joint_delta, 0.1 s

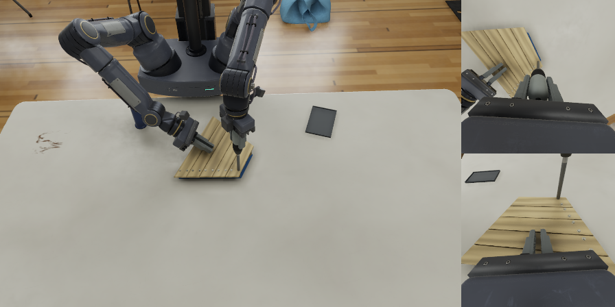R joints 6 60 19 107 88 17 18, 473 68 48, 21 79 -57, 97 -25 0, 10. L joints -9 42 0 73 -21 70 -38, 564 168 186, 0 0 -100, 82 58 0, 33. Torso joints 478. Base. Camera 1290 173 1011, -63 -2 -77, 1 100 -4

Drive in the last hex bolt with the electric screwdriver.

R499500500499499499502500 L502502500507500490500490 B500500500
